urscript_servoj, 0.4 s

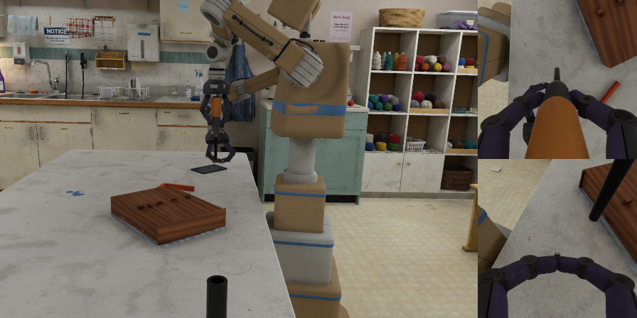R joints 66 17 -85 89 -54 11 132, 294 39 137, -31 66 -68, 91 42 0, 0, tips 0 -7 130, 0 6 130. L joints 126 7 -107 112 -65 28 39, 313 91 298, 0 0 -100, 92 38 0, 23, tips 0 20 146, 0 -20 145. Torso joints 541. Base. Camera 57 1544 506, 11 -97 -23, -99 -12 3
servoj([1.1545, 0.2960, -1.4907, 1.5482, -0.9468, 0.1992, 2.2998]) # right
rq_move(255) # right
set_thumb([0.000, -0.007, 0.130]) # right
set_index([0.000, 0.006, 0.130]) # right
servoj([2.2054, 0.1219, -1.8650, 1.9621, -1.1382, 0.4871, 0.6808]) # left
rq_move(208) # left
set_thumb([0.000, 0.020, 0.146]) # left
set_index([0.000, -0.020, 0.145]) # left
set_torso([0.541])
set_base([0.000, 0.000, 0.0000])

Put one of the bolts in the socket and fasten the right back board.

servoj([0.9095, 0.4511, -1.3870, 1.7181, -0.7062, 0.0671, 2.3391]) # right
set_thumb([0.000, -0.003, 0.127]) # right
set_index([0.000, -0.002, 0.124]) # right
servoj([2.2073, 0.1211, -1.8644, 1.9602, -1.1395, 0.4901, 0.6796]) # left
rq_move(238) # left
set_thumb([0.000, -0.007, 0.133]) # left
set_index([0.000, 0.020, 0.121]) # left
